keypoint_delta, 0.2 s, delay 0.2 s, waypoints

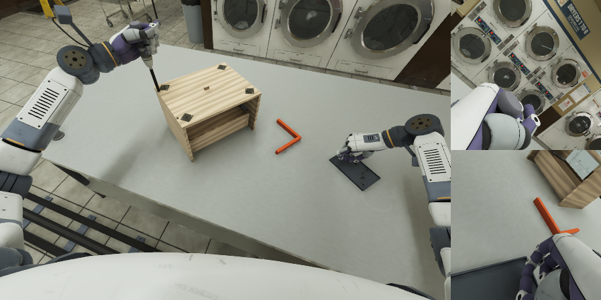R 444 574 368, -7 100 2, -96 -7 28, 0, tips 18 41 105, 20 54 107, 7 44 64, -10 42 57, -22 41 51. L -163 217 537, 100 0 5, 5 8 -100, 0, tips 35 -65 102, 20 -39 67, 6 -38 67, -9 -33 63, -21 -31 61. Base. Camera 592, 0 81 59, 100 0 0

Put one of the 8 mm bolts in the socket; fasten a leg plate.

R499501501505500498496499501t500503499i500497499m500500501r501499501l501500501 L499510504500498496500498496t498496498i501493489m500492489r499489490l499490487 B500501500
